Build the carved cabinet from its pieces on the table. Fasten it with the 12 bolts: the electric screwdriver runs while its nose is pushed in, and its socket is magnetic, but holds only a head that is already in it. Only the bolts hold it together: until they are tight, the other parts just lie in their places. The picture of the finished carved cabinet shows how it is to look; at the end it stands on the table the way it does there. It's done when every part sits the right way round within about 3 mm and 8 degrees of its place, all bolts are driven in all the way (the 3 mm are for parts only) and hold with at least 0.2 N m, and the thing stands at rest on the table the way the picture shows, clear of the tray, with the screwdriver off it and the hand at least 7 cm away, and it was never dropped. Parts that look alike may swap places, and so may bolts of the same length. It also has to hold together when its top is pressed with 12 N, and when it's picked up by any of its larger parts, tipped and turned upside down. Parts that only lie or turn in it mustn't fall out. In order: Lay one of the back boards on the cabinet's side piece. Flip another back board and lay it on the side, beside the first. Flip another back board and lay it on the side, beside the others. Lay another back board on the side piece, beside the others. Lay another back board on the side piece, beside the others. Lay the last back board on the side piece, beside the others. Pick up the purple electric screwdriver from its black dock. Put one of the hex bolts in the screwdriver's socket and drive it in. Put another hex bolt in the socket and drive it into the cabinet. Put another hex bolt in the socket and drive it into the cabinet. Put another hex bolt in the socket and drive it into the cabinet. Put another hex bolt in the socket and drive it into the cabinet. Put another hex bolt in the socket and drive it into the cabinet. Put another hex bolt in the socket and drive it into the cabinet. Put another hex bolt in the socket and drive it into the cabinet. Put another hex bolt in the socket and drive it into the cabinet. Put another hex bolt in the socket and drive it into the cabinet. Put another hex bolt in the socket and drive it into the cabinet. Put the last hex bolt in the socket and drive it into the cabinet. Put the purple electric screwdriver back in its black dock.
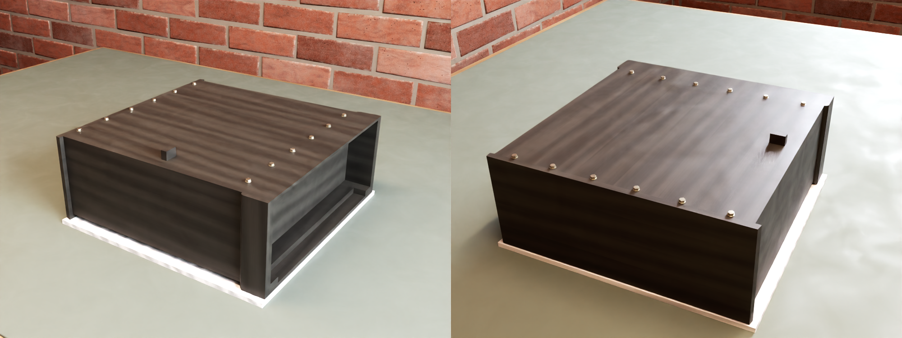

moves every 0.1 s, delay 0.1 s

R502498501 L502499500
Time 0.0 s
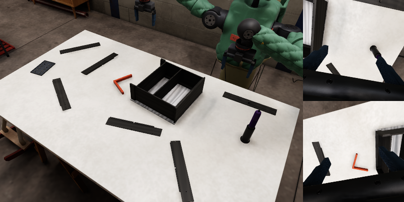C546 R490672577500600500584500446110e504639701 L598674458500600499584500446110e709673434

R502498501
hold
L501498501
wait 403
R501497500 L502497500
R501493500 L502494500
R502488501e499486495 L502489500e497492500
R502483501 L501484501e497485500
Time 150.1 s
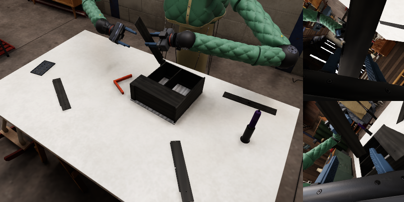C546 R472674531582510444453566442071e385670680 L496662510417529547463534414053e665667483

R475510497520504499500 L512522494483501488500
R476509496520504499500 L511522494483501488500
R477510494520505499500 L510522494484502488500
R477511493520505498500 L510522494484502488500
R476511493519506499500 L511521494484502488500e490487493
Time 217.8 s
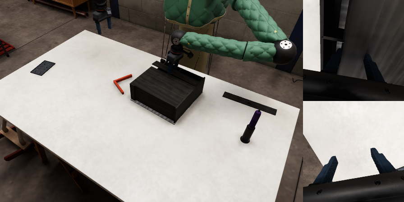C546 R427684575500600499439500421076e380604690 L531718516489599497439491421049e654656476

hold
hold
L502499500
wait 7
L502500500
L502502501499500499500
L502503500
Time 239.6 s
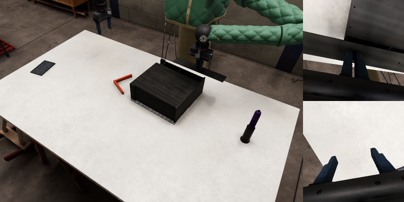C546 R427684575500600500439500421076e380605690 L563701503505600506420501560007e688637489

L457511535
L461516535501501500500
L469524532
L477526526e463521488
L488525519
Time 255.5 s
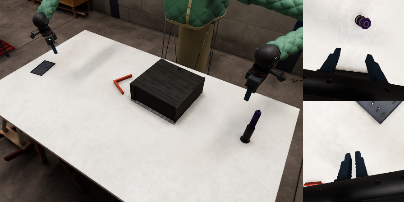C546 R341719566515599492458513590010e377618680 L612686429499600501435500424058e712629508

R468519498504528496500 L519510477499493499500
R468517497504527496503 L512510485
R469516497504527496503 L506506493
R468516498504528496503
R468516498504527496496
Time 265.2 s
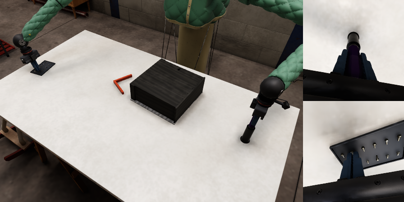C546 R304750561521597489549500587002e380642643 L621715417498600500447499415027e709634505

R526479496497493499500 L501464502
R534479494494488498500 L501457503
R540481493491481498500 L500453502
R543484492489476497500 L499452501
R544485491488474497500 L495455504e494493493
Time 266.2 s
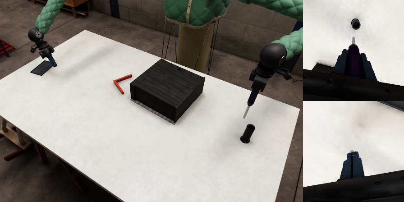C546 R343735552536590476486531594002e377632667 L609679424498600500447499415027e709628505

R547490491484474500500 L454489529
R549490490483475500500 L453490529
R549490489482476501500 L455490529e473503477
R547489490481477501500e501508502 L455490529
R547489491481477501500 L455490530500501500500e470504477
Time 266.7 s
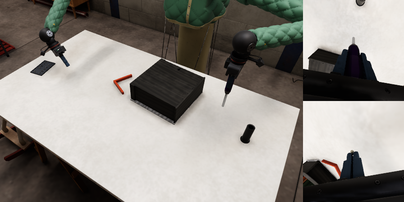C546 R365730546546584470451552570002e377634674 L587675437498600500447499415027e700629497

R546487491480478501500 L455492531
R548492492480478502500 L453496531
R546489491479478503500 L452492529e461504474
R544491492479479503500e500510496 L455492529
R546491492479480503500 L455493531
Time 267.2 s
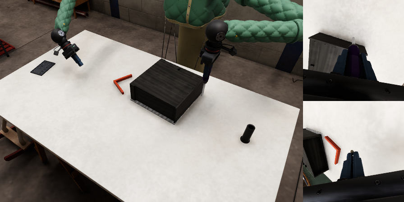C546 R391725541557573463428566520002e378638679 L561672454499600500447499415027e685631486

R547489492478480504500 L454492532
R547491493477481504500 L454495531
R547491492476481504500 L454494532
R546491490476482505500 L455494532
R546490490477483505500e502515489 L456494531e450502482
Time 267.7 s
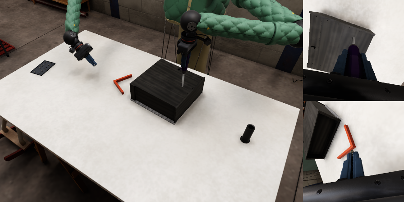C546 R414721536566562457425558468002e378644680 L538670470499600500447499415027e665632476

R548488491476484505500 L454494531500501500500
R547486491475485505500 L456494530
R547487492475485506500 L456495530
R545488491476486506500 L457495530e446501490
R544490491477487506500 L456496531
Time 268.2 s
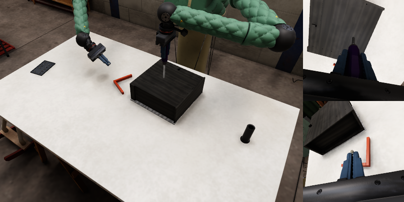C546 R438716531573550453435527429002e380651678 L514668485499600500446500416027e641633469

R541492492480490505500 L455496531
R536493494484493503500 L455495529
R530492494489495502500e502512485 L454494529e442499498
R524494495 L455494529
R515496497498499501500 L457495528
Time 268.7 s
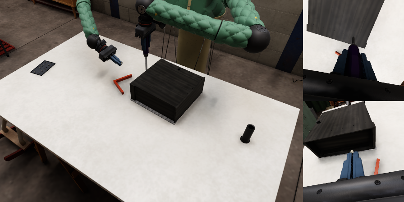C546 R455713527577541450445501416002e381659674 L490666501499600500446500416027e613632466

L458496528500501500500
R501498501 L457498528
L456500528e445500510
L458502528
L462503526
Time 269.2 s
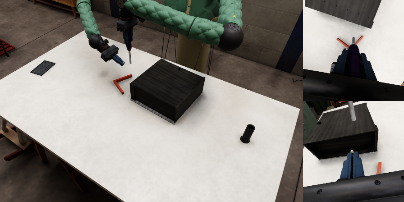C546 R457712527577541450446500416002e381659672 L467666515500600500445500416027e586632469

L473505519
L482504513
L493501506
L499499503
hold
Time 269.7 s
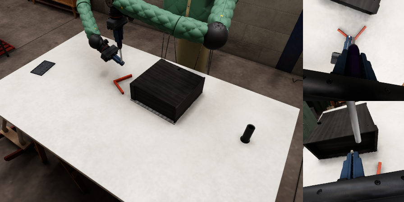C546 R457712527577541450446500416002e381659672 L456669522499600500445500416027e571633473

hold
hold
hold
hold
hold
hold
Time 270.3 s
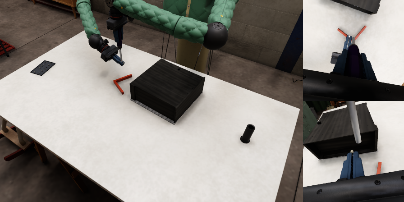C546 R457712527577541450446500416002e381659672 L456669522499600500445500416027e571633473

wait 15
L503499503
L504501506
L505503509
L504504510
L503504508
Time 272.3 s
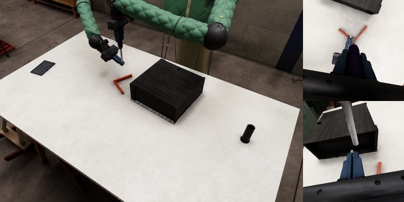C546 R457712527577541450446500416002e381659672 L457670524499600500445500416027e571634473

L503504505
L503502502
L502501501
L502500501
L502501501
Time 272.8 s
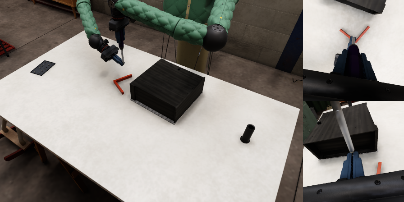C546 R457712527577541450446500416002e381659672 L457673526499600500445500416027e571635473

hold
hold
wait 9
L502499501500503500500
L501499501500512500500e496499501
L501499500500521500500
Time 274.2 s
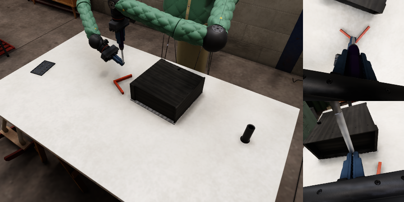C546 R457713527576541450446500416002e381659672 L457674527499600500444500417027e571636473

L502498500500527500500
L502498500500529500500
L502498500499529500500
L502498501500529500500
L502498501500529501500e498498501
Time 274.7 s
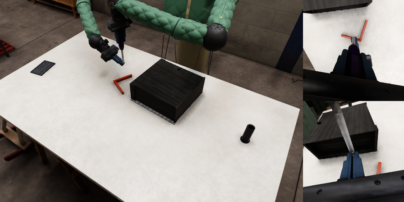C546 R457712527576541450445500416002e381659672 L457674526500600501413500450027e571634473

L501498501500529501500
L501497500500529500500
L501499500500529500500
L501497500500527501500
L502498501499522501500
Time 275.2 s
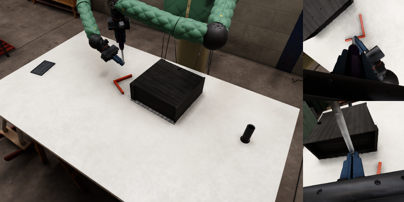C546 R457712527577541450445500416002e381658672 L457674526500600501400500499027e571633473

L502498501499512501500
hold
hold
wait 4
L501497500
hold
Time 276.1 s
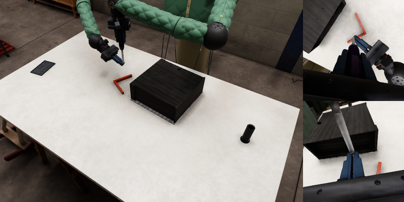C546 R457712527576541450445500416002e381658672 L457674526500600500402500519027e571633473

L500498500
L501500500500497500500
L502500500500489500500
L502499501500480500500
L502499501500474500500
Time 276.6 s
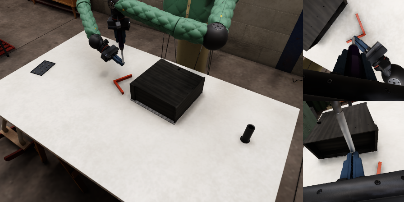C546 R457713527576541450446500416002e381658672 L457674526499600500400499509027e571633473

L502499501500471500500e496503501
L501499500500471500500
L501499500500470500500
L501497500500470501500
L502499501500471501500
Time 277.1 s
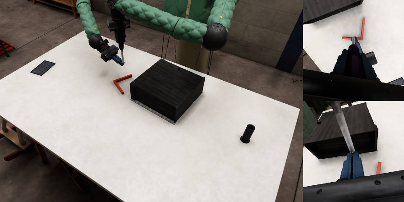C546 R457712527576541450445500416002e381659672 L457674526500600500409500459027e570634473

L502499501500471500500
L502499501500472500500e496502502
L502499501500473500500
L502499500500478501500
L502500501500487500500
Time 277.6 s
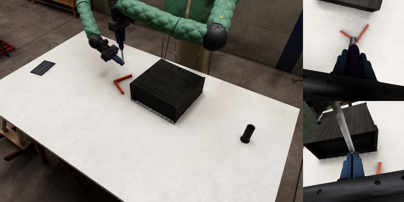C546 R457712527576541450446500416002e381658672 L457674526499600500439499421027e571634473

R501497500 L501498500
hold
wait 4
L502498501
L502497501
L502498501
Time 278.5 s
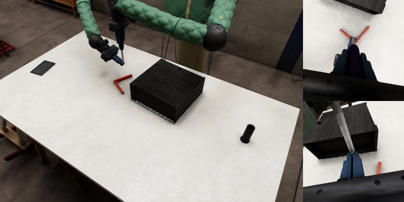C546 R457712527576541450446500416002e381659672 L457674526499600500445499416027e571635473

L501499501500501500500
L501499501500509500500
L501498500500518500500
L501498500500525501500
L501498500500527501500
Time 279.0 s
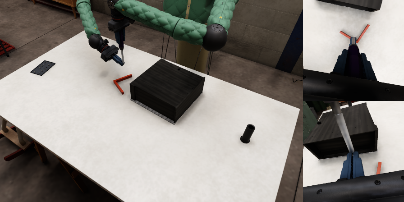C546 R457712527576541450445500416002e381659672 L457674526500600500432500427027e570635473

L502498501500529501500
L502498501500530501500e498498501
L502498501500529501500
L501498501500529500500
L501499501500529500500
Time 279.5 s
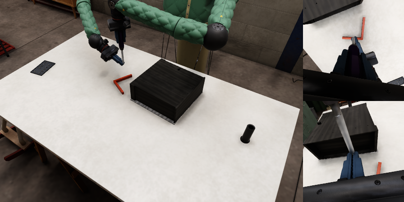C546 R457712527577541450445500416002e381658672 L457674527499600501405499470027e571634473

L501497500500529500500
L502497500500528501500
L502497500500525501500
L502497501500516500500
hold
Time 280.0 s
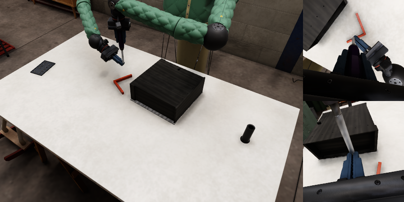C546 R457712527577541450445500416002e381658672 L457674526500600501401499516027e571634473

hold
hold
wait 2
L502498500
hold
hold
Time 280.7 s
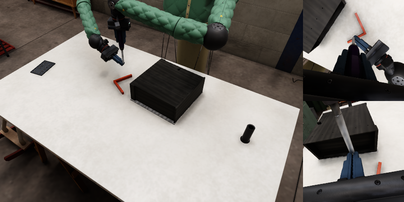C546 R457712527577541450446500416001e381658672 L457674526500600501402500519027e571633473

hold
hold
hold
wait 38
R502499500500500500515
R501499500500500500508
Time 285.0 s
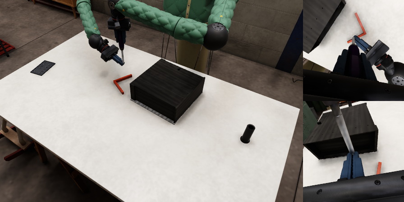C546 R457712527577541450446500416001e381658672 L457674526500600501402500519027e571633473

hold
hold
R502498501
hold
hold
hold
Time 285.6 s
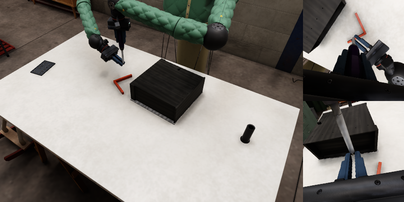C546 R457712527577541450446500416009e381658672 L457674526500600501402500519027e571633473

R499499501 L502495500
R492501506 L502487499
R484502510 L506482495
R477502513 L514485484
R472502513500500501500 L523494472
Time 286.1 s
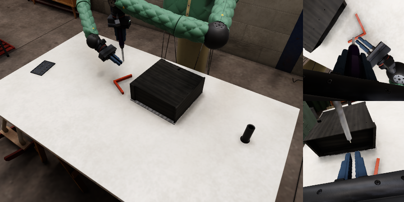C546 R452713529577541450445500416009e381658675 L458670525500600501402500519027e572632473

R461503512501500502500 L529500460
R454504511503500505500e498491508 L531505457
R450507515505499510500 L532508457e538505493
R448508518507499515500 L532510460
R448509519508499517500 L528510466
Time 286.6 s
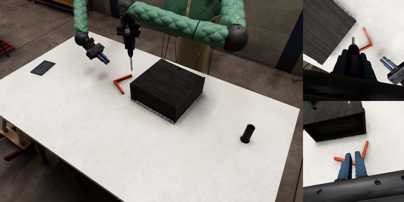C546 R430716536572550453446499416009e381653683 L473672504500600501402500519027e591633468

R446511519509500517500 L524513471
R445511517509500517500 L516512479
R444512517509499517500 L510511486
R445511515509498517500 L505505494
R444509515509498518500
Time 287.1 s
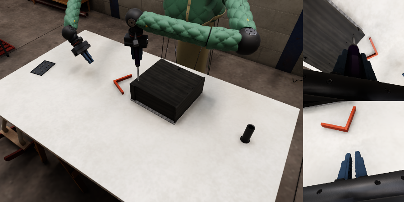C546 R402723546554575463448496415009e380644687 L481679493500600501402500519027e604636467

R445507516509499518500e497491489
R446505516509499517500 L502498501
R445504515509499517500
R447505515510498517500
R446507516510498517500
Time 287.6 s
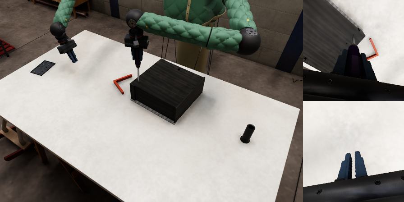C546 R373727554530593477451495413009e379639686 L481679493500600501402500519027e605636467

R446509516510498517500e497497482
R446509516510499517500 Le495499500
R446508516510498517500
R445507517510498517500
R446511518510498517500
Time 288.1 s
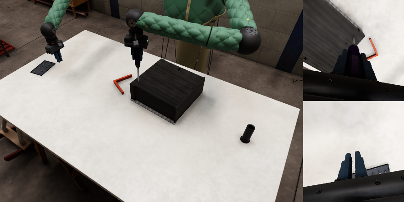C546 R344732562503600495455497411009e378636681 L481679492500600501402500519027e605635467

R446511516510498517500
R448513514509498515500
R454515513506499511500
R463516510503499507500
R475516507
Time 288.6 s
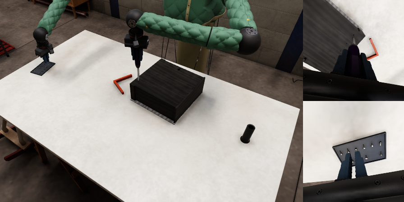C546 R318740570480598509457500410009e378638674 L481680492500600501402500519027e605635467

R487514503501500501500
R496507501
hold
hold
hold
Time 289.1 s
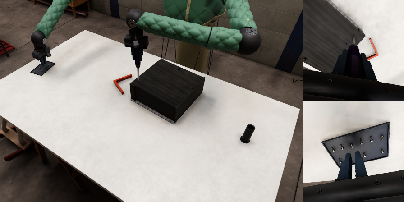C546 R312745572479597511457501410009e378641671 L481680492500600501402500519027e605635467

hold
hold
hold
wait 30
R501499500500499500500 L501498500
R501504500500497500500 L501501496
